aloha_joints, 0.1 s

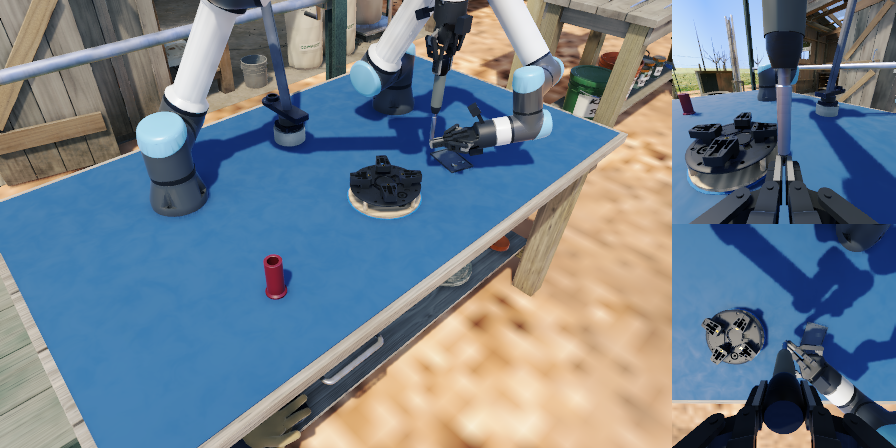R joints 49 28 58 85 91 49, 418 182 328, 1 -1 -100, 0 100 -1, 35. L joints -10 31 106 61 51 9, 432 199 101, -63 -75 -19, -76 64 0, 3. Camera 1108 -781 788, -57 50 -65, 66 75 0
[-0.183, 0.534, 1.856, 1.067, 0.898, 0.154, 0.03, 0.847, 0.488, 1.005, 1.488, 1.588, 0.849, 0.41]

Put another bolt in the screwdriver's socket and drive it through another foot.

[-0.184, 0.535, 1.854, 1.060, 0.898, 0.150, 0.00, 0.847, 0.488, 1.014, 1.496, 1.589, 0.849, 0.30]
